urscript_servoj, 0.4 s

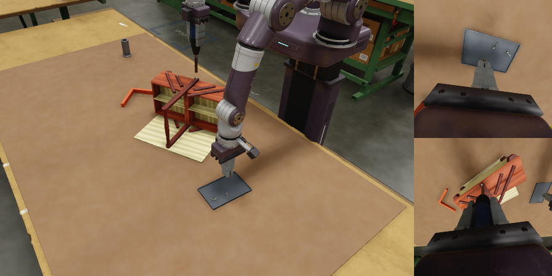R joints -3 6 20 129 0 23 0, 328 -173 331, 2 0 -100, -5 100 0, 34. L joints 1 59 33 70 0 17 -91, 471 193 70, 0 0 -100, 100 -2 0, 2. Torso joints 838. Base. Camera 944 729 802, -45 -62 -64, -80 59 0
servoj([-0.0593, 0.1041, 0.3492, 2.2602, -0.0046, 0.4049, 0.0086]) # right
rq_move(162) # right
servoj([0.0098, 1.0311, 0.5823, 1.2206, -0.0040, 0.2996, -1.5887]) # left
rq_move(251) # left
set_torso([0.838])
set_base([0.000, 0.000, 0.0000])

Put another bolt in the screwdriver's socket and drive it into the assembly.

servoj([-0.2546, 0.0604, 0.4392, 2.3167, 0.0068, -0.0085, -0.0069]) # right
rq_move(255) # right
servoj([0.0724, 0.9032, 0.5598, 1.2879, 0.0027, 0.3840, -1.1285]) # left
rq_move(255) # left
